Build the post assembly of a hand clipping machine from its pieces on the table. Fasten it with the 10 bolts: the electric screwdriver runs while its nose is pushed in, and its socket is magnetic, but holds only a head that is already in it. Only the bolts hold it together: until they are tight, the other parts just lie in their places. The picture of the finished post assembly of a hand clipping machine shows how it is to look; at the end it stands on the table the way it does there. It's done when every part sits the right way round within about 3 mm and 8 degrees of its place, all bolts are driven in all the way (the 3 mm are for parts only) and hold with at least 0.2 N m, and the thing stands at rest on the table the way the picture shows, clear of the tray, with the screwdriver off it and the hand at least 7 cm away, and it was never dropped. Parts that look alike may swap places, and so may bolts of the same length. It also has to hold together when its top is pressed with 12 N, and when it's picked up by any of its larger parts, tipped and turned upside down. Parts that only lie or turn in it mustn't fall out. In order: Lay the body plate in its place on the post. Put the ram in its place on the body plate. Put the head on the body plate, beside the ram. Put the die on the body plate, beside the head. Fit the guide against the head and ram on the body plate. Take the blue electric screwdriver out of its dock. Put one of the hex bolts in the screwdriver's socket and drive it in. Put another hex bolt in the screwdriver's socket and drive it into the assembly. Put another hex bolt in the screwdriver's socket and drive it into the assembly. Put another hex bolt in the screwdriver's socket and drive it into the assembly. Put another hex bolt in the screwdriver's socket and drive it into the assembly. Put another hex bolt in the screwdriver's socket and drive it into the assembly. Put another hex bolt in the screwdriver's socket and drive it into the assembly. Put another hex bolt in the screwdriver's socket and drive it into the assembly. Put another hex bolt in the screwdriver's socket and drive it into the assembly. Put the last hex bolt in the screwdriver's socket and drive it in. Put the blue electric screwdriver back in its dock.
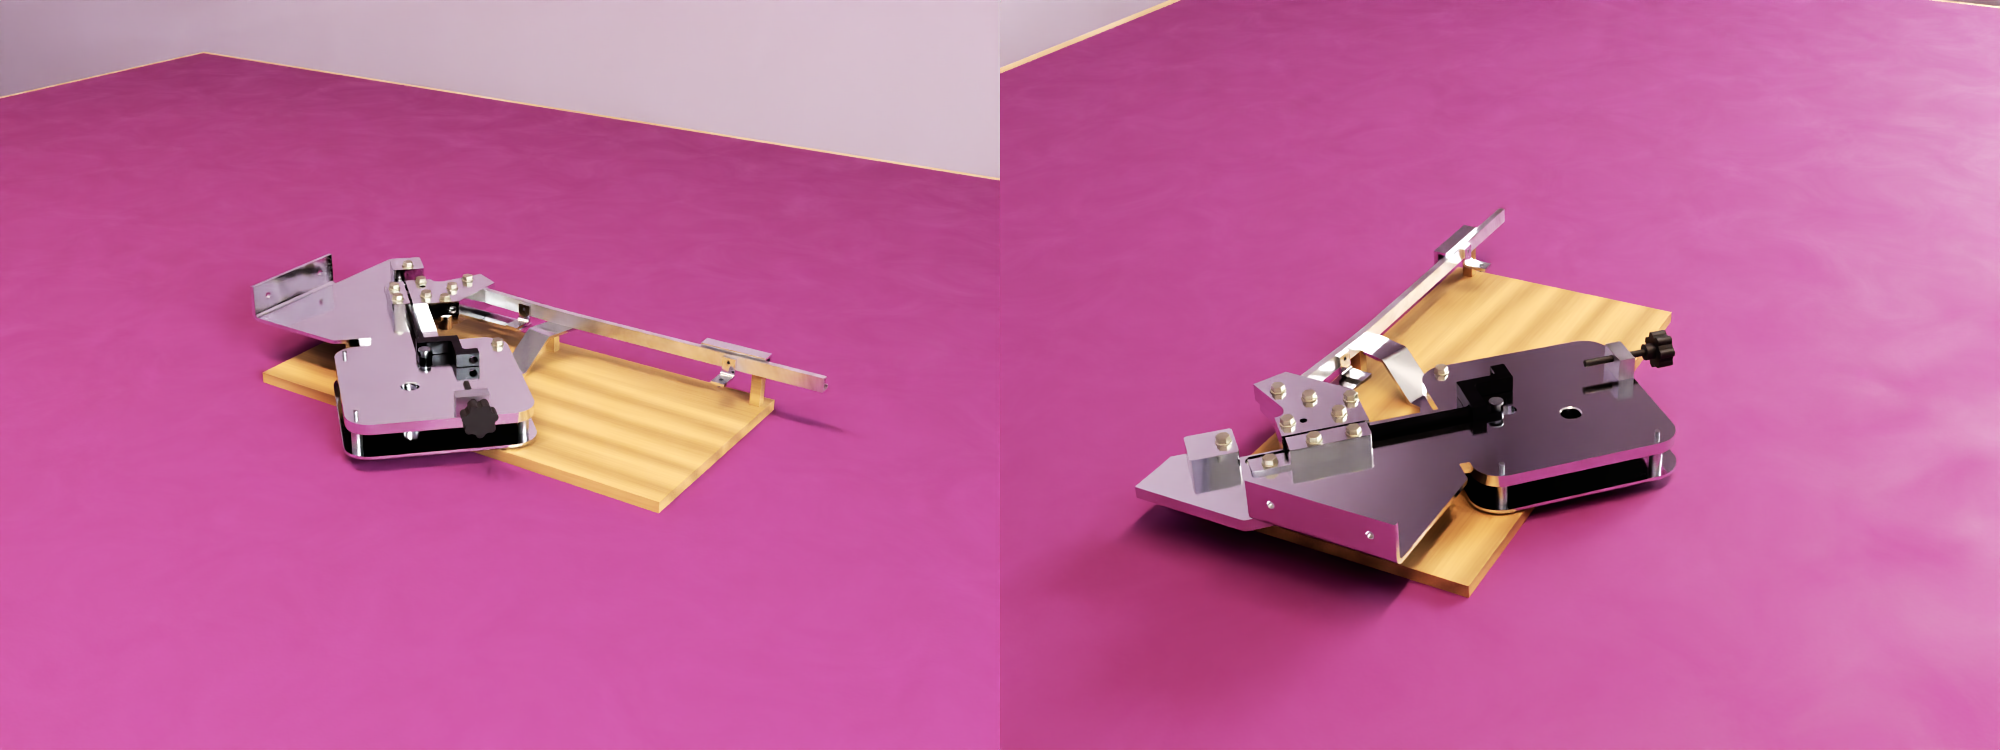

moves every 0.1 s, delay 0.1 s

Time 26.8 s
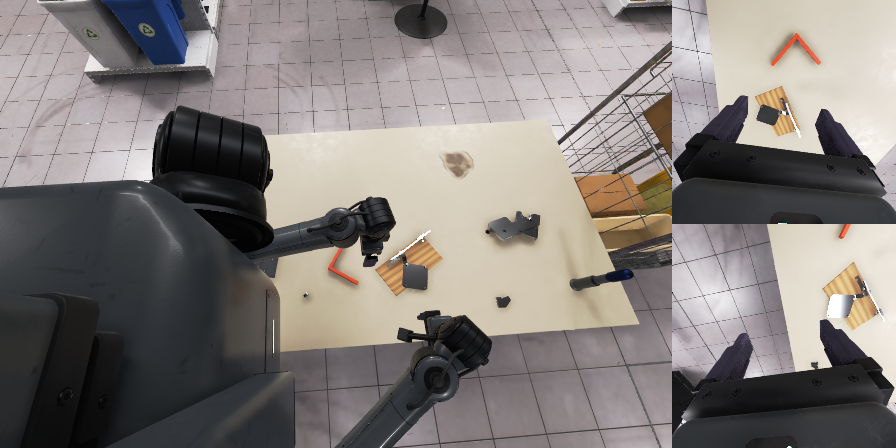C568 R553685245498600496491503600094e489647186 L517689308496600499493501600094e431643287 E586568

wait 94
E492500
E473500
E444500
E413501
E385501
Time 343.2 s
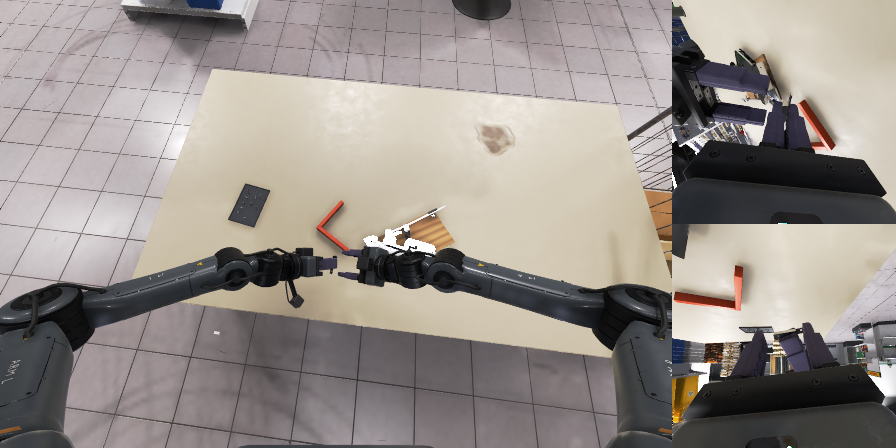C569 R505693294431568525480516403050e613611252 L494695292571568517430568522008e385614251 E500569

R490508503
R495505502
R498502500 L500500500
hold
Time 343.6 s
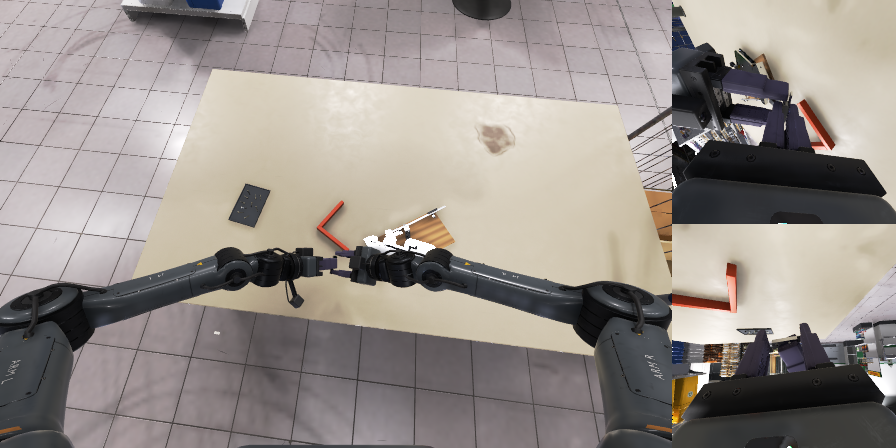C569 R500697295431568525480516403043e608614253 L494695292571568517430568522008e385614251 E500569

R500500500
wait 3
R500500500500500500493
hold
hold
R500500500500500500504
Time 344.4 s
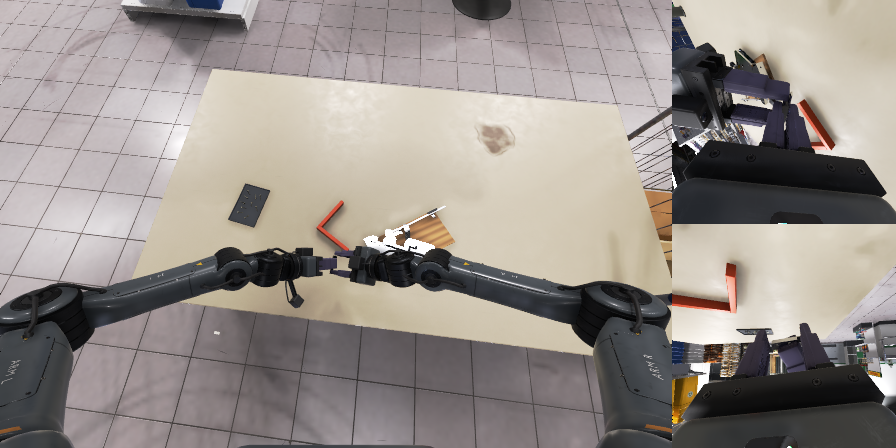C569 R500697295431568525480516403039e608614253 L494695292571568517430568522008e385614251 E500569

R500500500500500500493
hold
hold
hold
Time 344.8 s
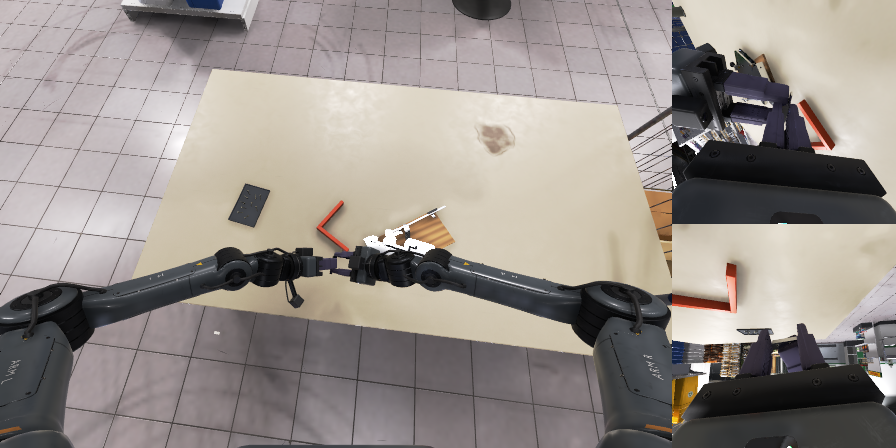C569 R500697295431568525480516403035e608614253 L494695292571568517430568522008e385614251 E500569

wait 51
L500500500500500500515
L500500500500500500508
hold
hold
hold
hold
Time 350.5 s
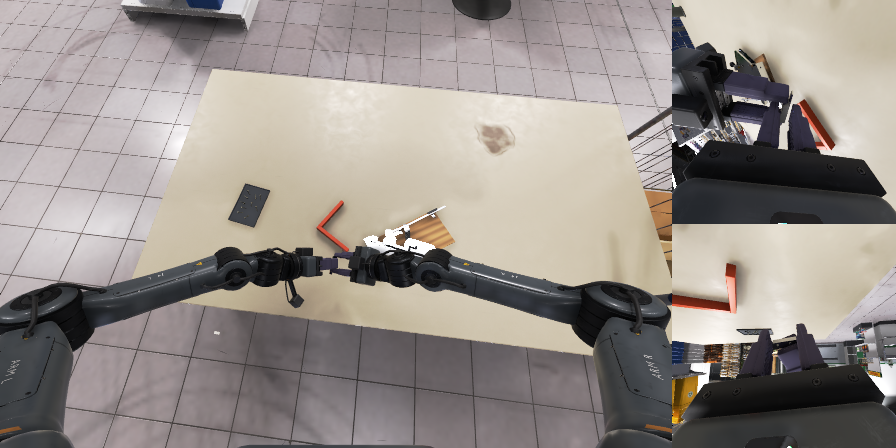C569 R500697295431568525480516403035e608614253 L494695292571568517430568522016e385614251 E500569

hold
L496497499
L491492497
L485486495
L482482493
L484484495
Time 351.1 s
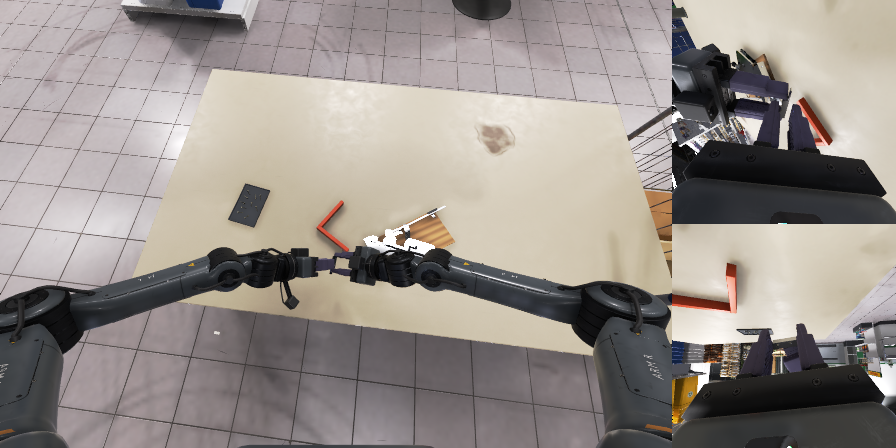C569 R500697295431568525480516403035e608614253 L491692291571568517430568522016e381611249 E500569

L490489497
L496495499
hold
L500500500
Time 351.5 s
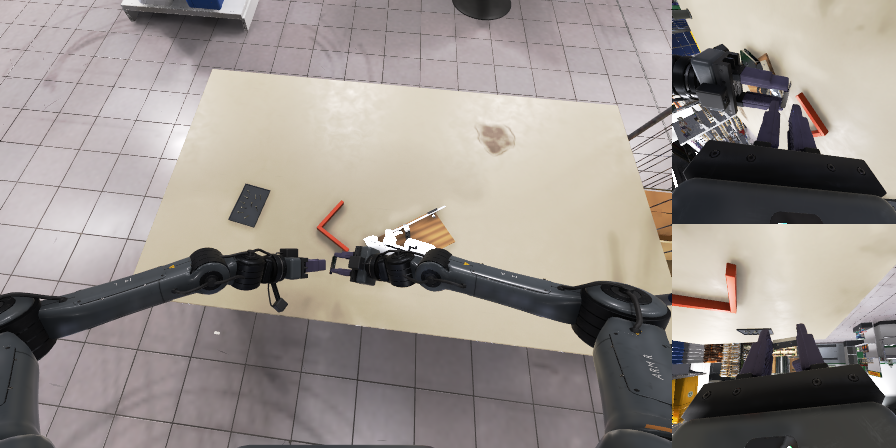C569 R500697295431568525480516403035e608614253 L486687289571568517430568522016e376607247 E500569

hold
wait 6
R502500501497502499500 L498500500501501501500
R507500503493506498500 L495501500502502502500
R513501506487511496500 L490502501503504505500
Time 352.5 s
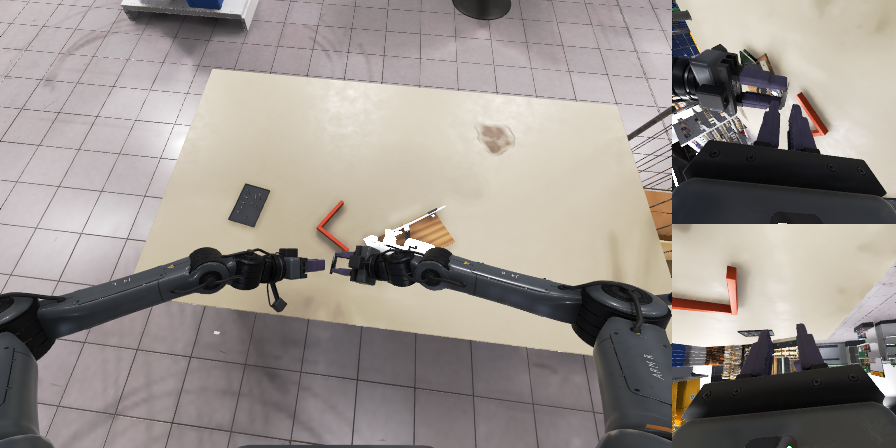C569 R501697296432569525478513403035e608614253 L485687289571569517429567523016e376607247 E500569

R519503507481517494500 L484502502505507509500e497487506
R522504509479521492500 L477501504507511513500
R523504509479523492500 L472502506508514515500
R523503508480524491500 L469502505508516517500
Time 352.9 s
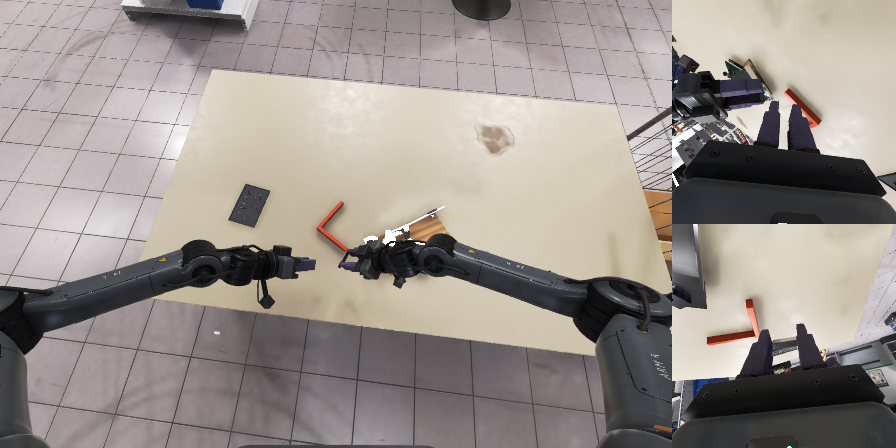C569 R510699298446581520452490413035e608612255 L477688291562577515424553538016e374603248 E500569

R525502508481525491500e496494510 L468500504507518517500
R525501509482526491500 L466500504506518517500
R523502508483526490500 L465501505505518517500
R523502507485527489500 L465502504505519517500
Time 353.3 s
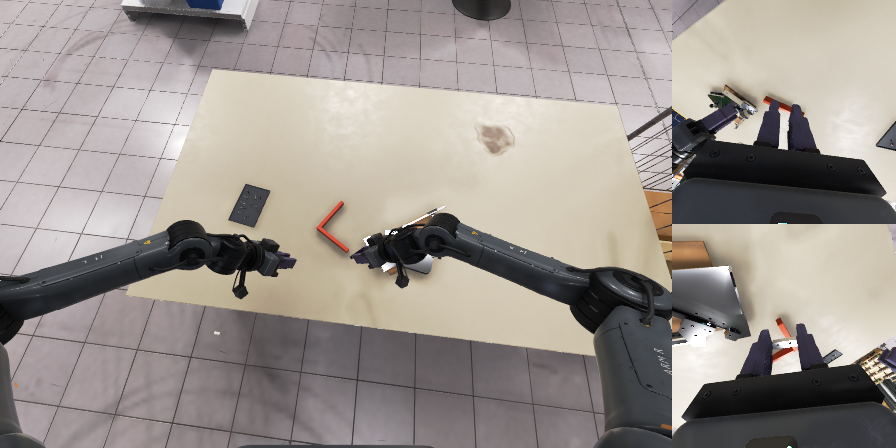C569 R520699301464592513421477442035e607610258 L462688293544589510427528563016e373596252 E500569

R524502508487528489500 L465502503504520516500
R525502509488528489500 L466502504502520516500e503485511
R524502509489529489500 L466501505501520516500
R524501510491529488500 L466500506501521515500
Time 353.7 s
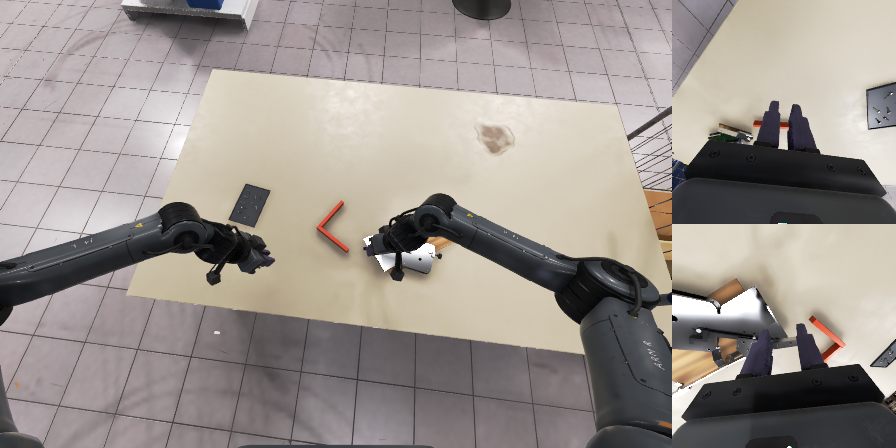C569 R530699304484598506402485485035e602610262 L446688296523597505446509583016e373590255 E500569

R525502508493529487500 L465501505500521515500
R520509506495525489500e484501511 L467500505499519514500
R512519504497517492500 L473499504498516511500e506491511
R506523502498509496500 L480499502498512508500
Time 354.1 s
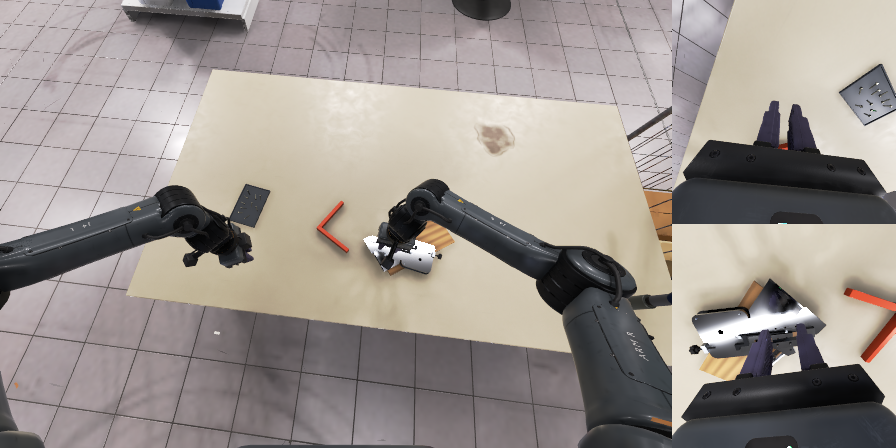C569 R538701307501600499403501525035e596610266 L432687299503600500472501596016e375585259 E500569

R501520500 L488499501498508506500
R500512500500501500500 L495500501499505503500
hold
R500501500
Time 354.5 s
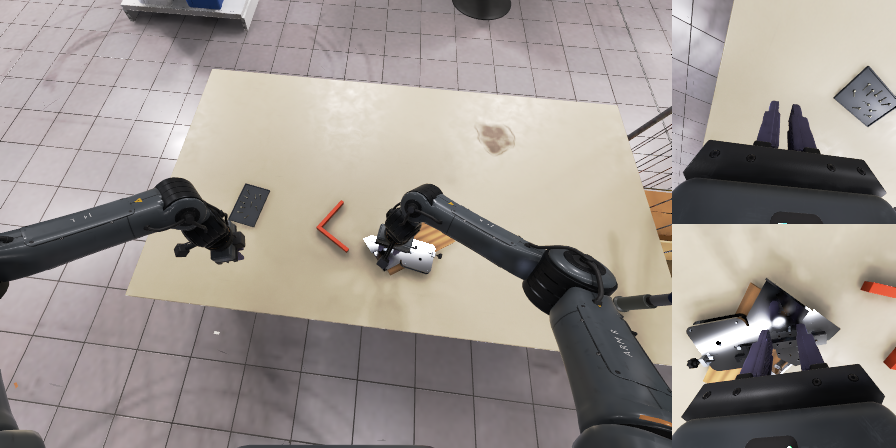C569 R539708307503600497405504530035e591613267 L427687300496600498483501599016e376583262 E500569

hold
R500500500
hold
hold
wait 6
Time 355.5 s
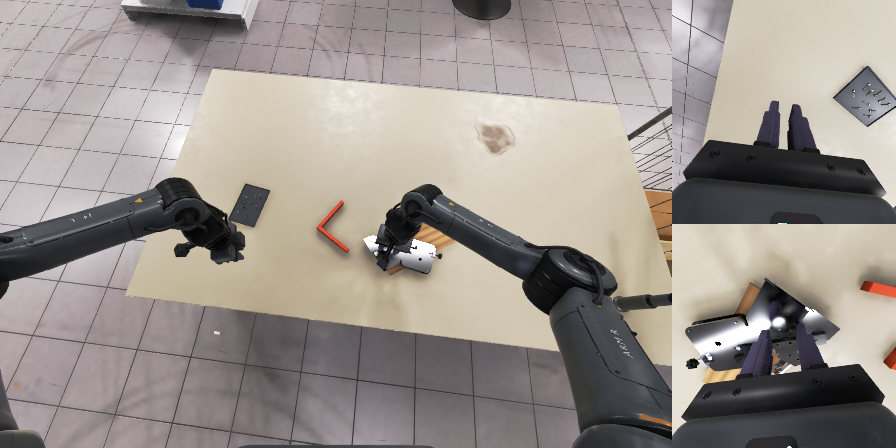C569 R539708307503600498405504530035e591613267 L427687300496600498483501598016e376583262 E500569

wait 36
R500504500
R500508500
R499509499
R499507500
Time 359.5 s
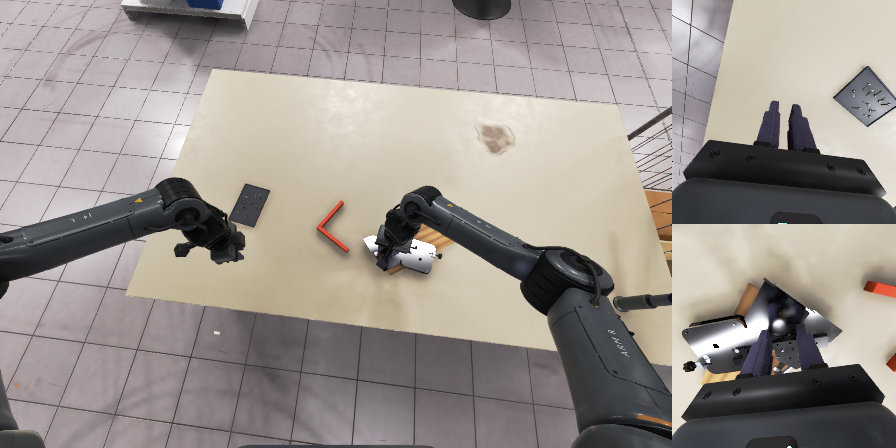C569 R539710307503600497405504530035e591613266 L427687300496600498483501598016e376583262 E500569

R500505500
R500503500
R500502500
R500503500
hold
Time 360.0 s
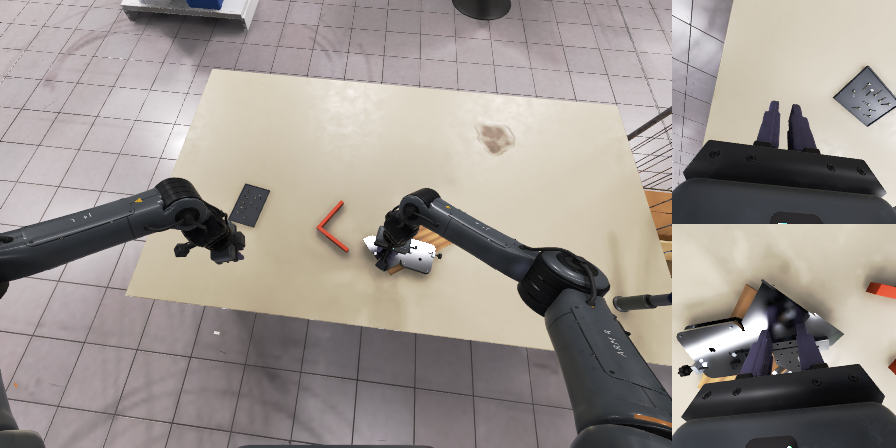C569 R539712307503600498405504530035e590614266 L427687300496600498483501598016e376583262 E500569

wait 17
R500501500
R500501501
R501501501
R501502502
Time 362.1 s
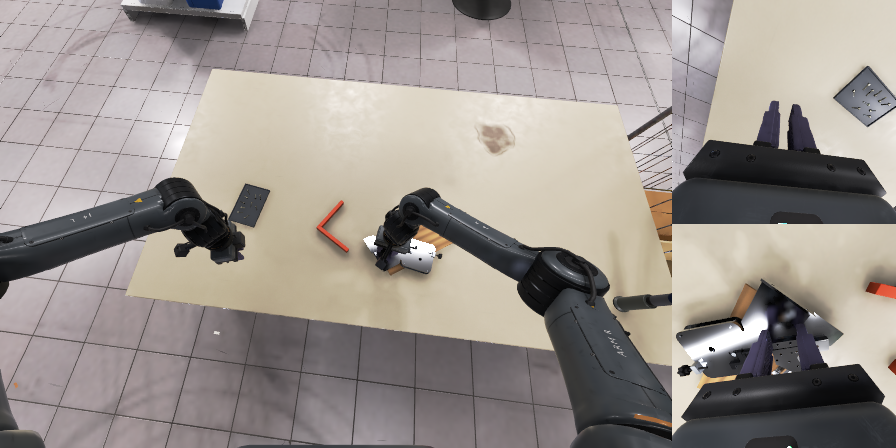C569 R538712307503600498405504530035e590614266 L427687300496600498483501598016e376583262 E500569

hold
hold
R501502500
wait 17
R501500499
hold
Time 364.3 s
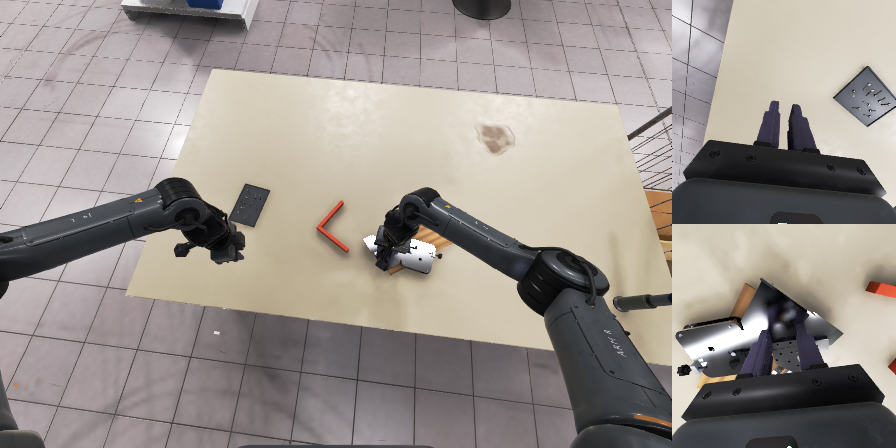C569 R539712307503600498405504530035e590614266 L427687300496600498483501598016e376583262 E500569

R501501499
hold
R501502500
R502502500
R502503501
hold
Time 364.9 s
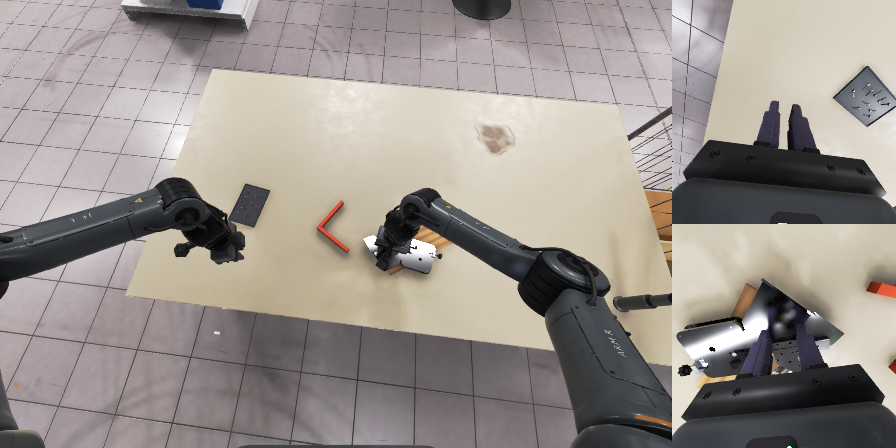C569 R539712307503600498405503530035e590614266 L427687300496600498483501598016e376583262 E500569

R501502501
hold
R501502500
R501502499
hold
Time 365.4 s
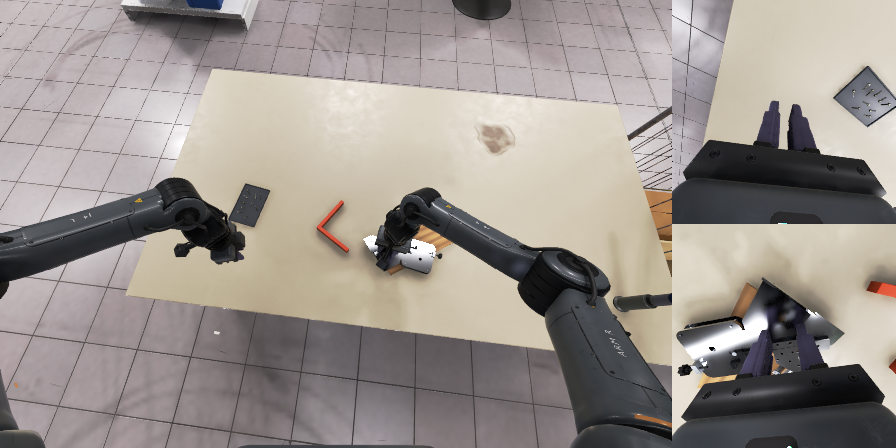C569 R539712307503600498405504530035e590614266 L427687300496600498483501598016e376583262 E500569

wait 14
R501502499500500499514
R501502499500500499507
hold
hold
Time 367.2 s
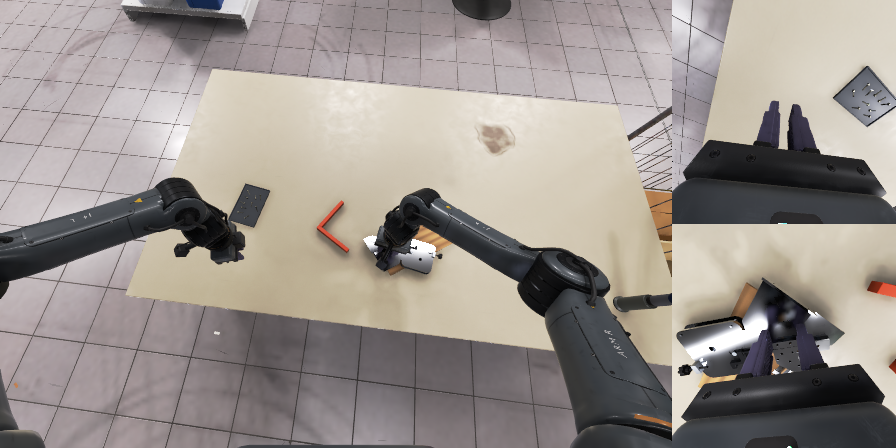C569 R539712307503600498405504530035e590614266 L427687300496600498483501598016e376583262 E500569

hold
hold
hold
hold
R500500500
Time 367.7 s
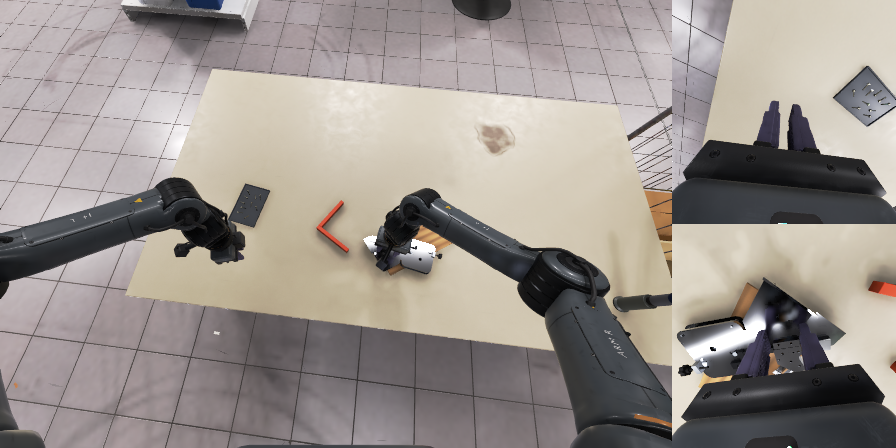C569 R539712307504600498405504530042e590614266 L427687300496600498483501598016e376583262 E500569

R500495500
R500489500500500500530
R501480500
R501477500
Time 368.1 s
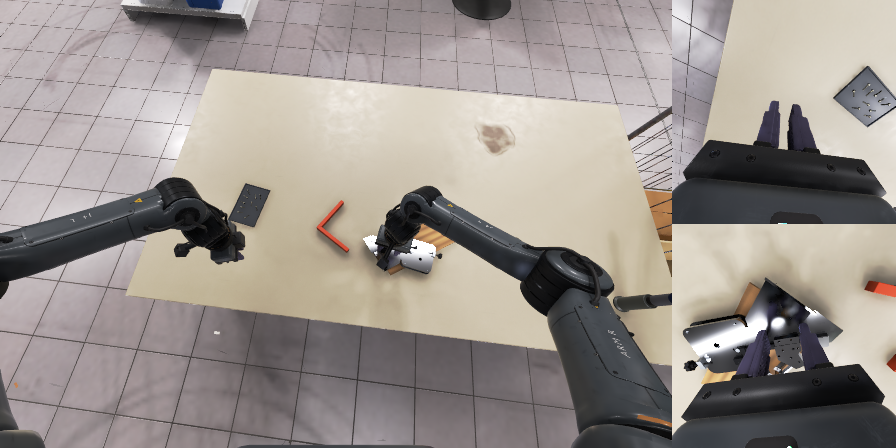C569 R539709307504600498405504530042e591614266 L427687300496600498483501598016e376583262 E500569

R501482500
R500489499
R500495499
hold
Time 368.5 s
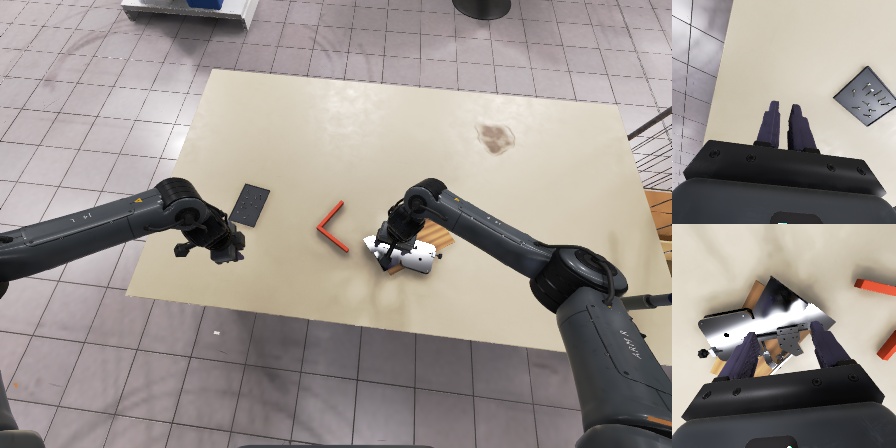C569 R539702307504600498405504530072e594611267 L427687300496600498483501598016e376583262 E500569

R500500500
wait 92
B502500499
B508501495
B517503488
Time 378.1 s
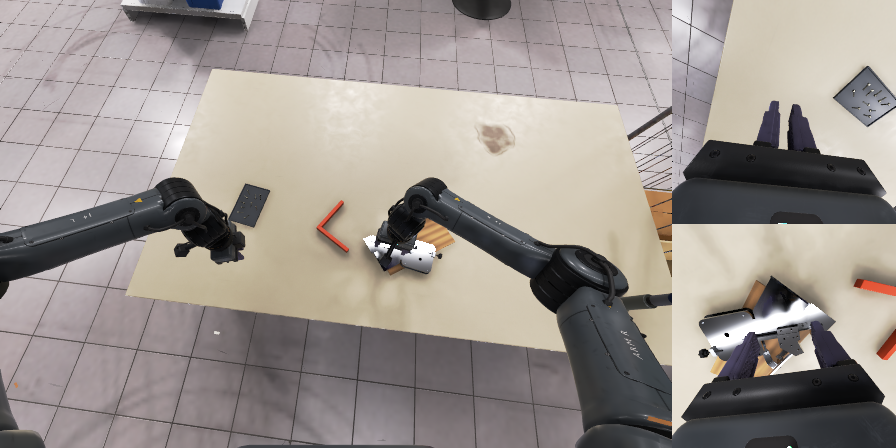C569 R540702306504600498405504530072e594611267 L427687299496600498483501598016e376583262 E500569

B526505482
B534506477
L500499501 B541506472
B548507467
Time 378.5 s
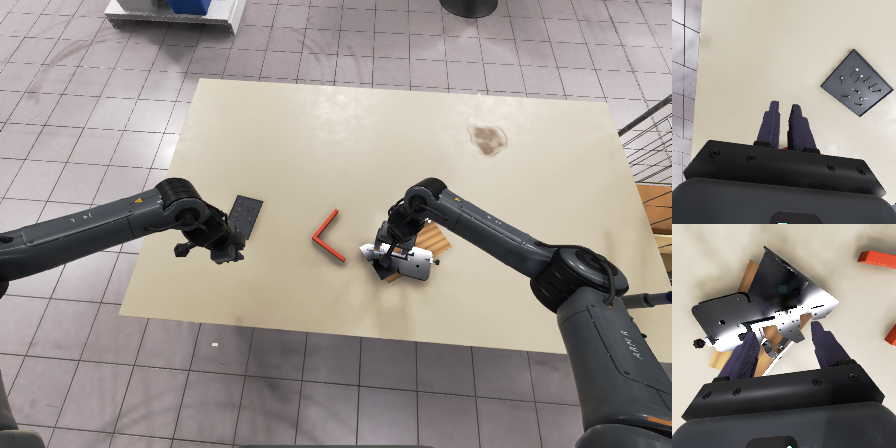C569 R539702307504600498405504530072e594611267 L427687299496600498483501598016e376583262 E500569

B554508463
B559509459
B562509457
B565509455
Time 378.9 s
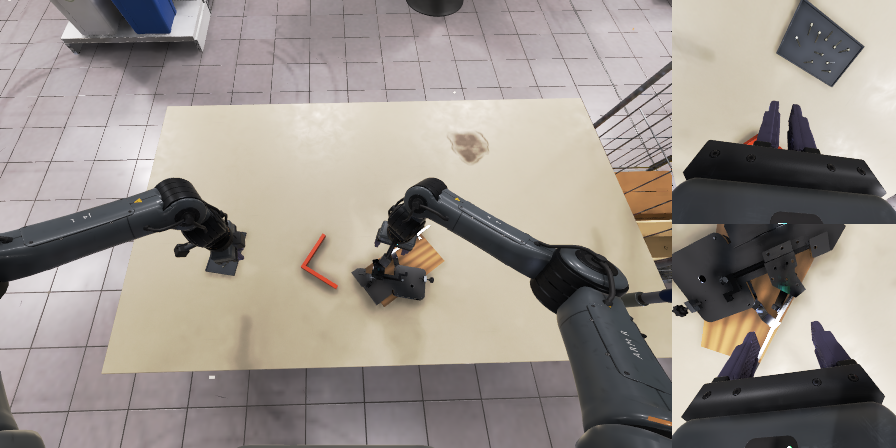C569 R539702307504600498405504530072e594611267 L427686299496600498483501598016e376582262 E500569

B567510454
B568510453
B568509453
B566509454
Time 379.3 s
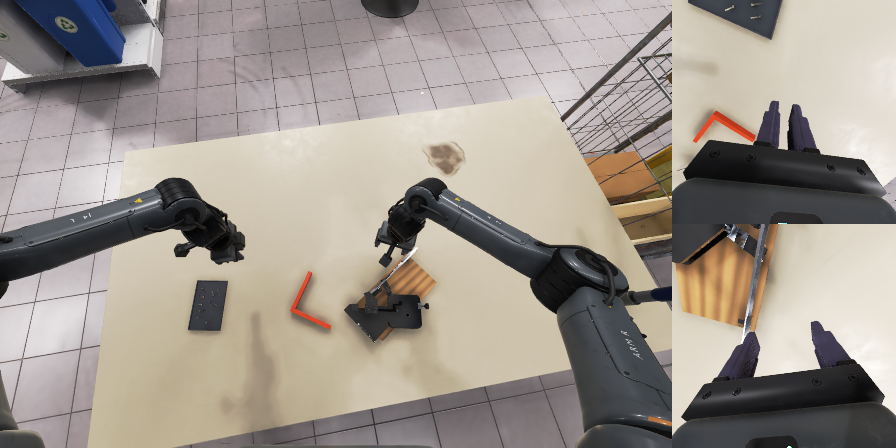C569 R539702307504600498405504530072e594611267 L427686299496600498483501598016e376583262 E500569

B564509456
B560509459
B555508462
B549507466
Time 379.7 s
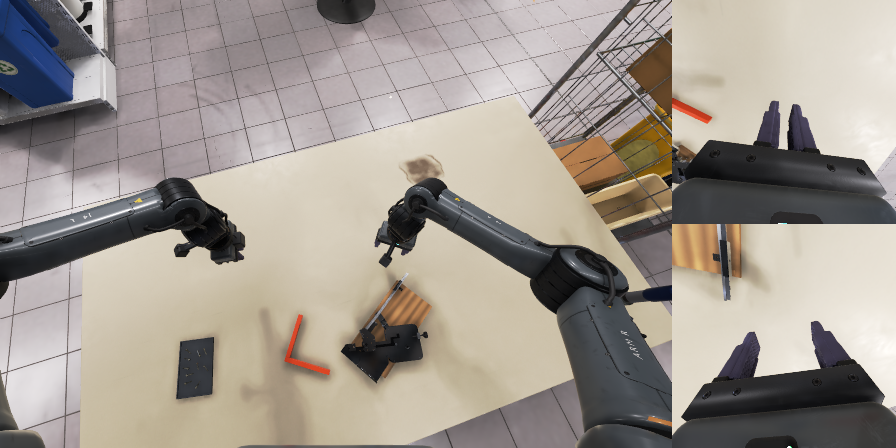C569 R539702307504600498405504530072e594611268 L427686300496600498483501598016e377583267 E500569

B543507470
B535506475
B527504481
B519503487
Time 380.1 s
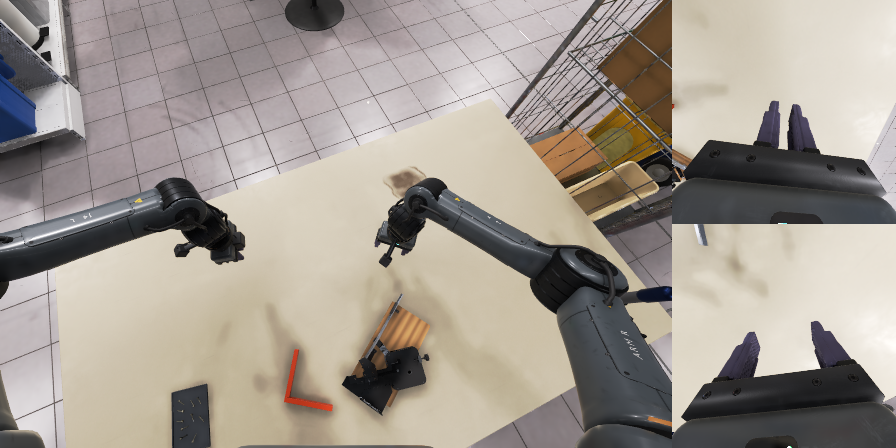C569 R540702307504600498405504530072e594611266 L427686300496600498483501598016e376583262 E500569

B510502493
hold
hold
hold
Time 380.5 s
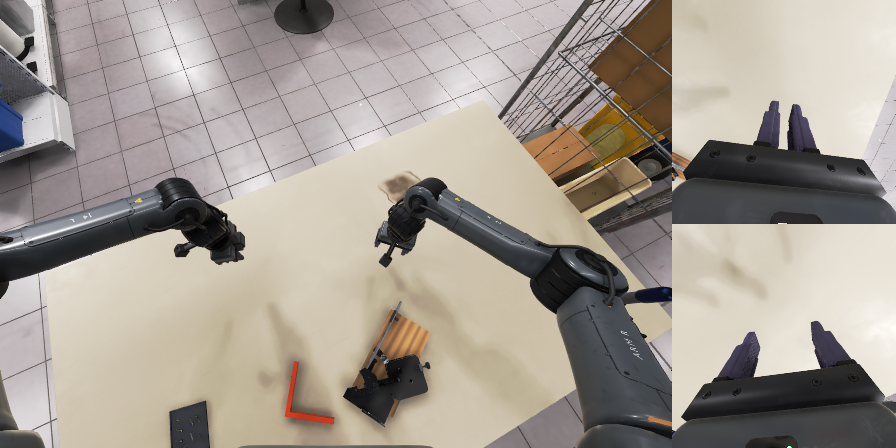C569 R539702307504600498405504530072e594611266 L427686300496600498483501598016e376583262 E500569

hold
hold
hold
hold
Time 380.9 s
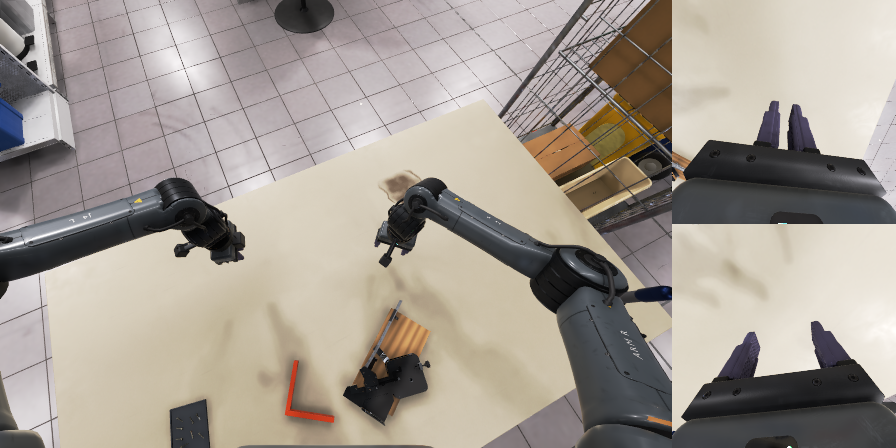C569 R540702307504600498405504530072e594611267 L427686299496600498483501598016e376583262 E500569

hold
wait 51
R502499500500499500500
R508497502500497500500
R517492503500494500500
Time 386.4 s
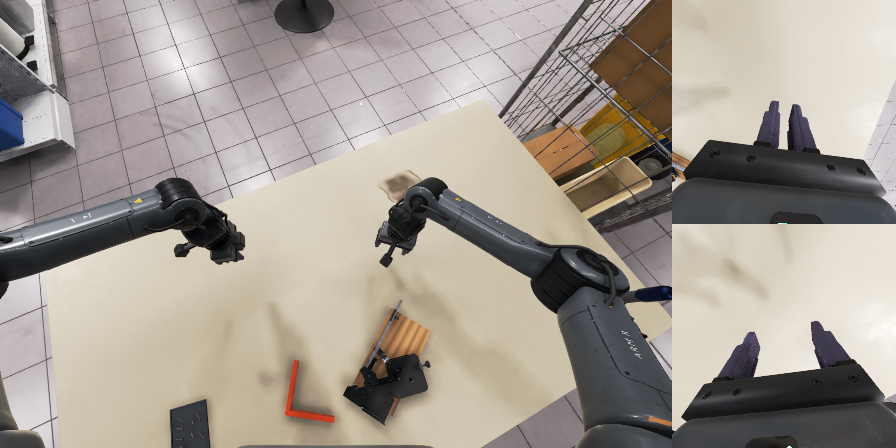C569 R540701307504600498404504529072e594611267 L427686299496600498483501598016e376583262 E500569

R528486504500489500500
R537482504500485500500e527480496
R542479504500484500500e530472496
R543478504499483500500
